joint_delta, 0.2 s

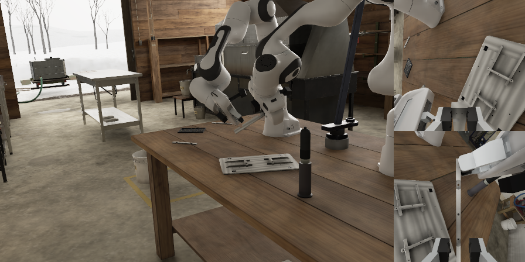R joints 5 14 14 133 74 66 -5, 479 -58 199, -26 87 -43, 62 49 61, 22. L joints -16 4 48 136 52 57 -190, 410 18 227, -39 -57 -72, -2 79 -61, 16. Camera 1281 1202 523, -42 -87 -24, -89 45 -6

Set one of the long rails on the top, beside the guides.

R503503502500504496498500 L500500500500500500500484
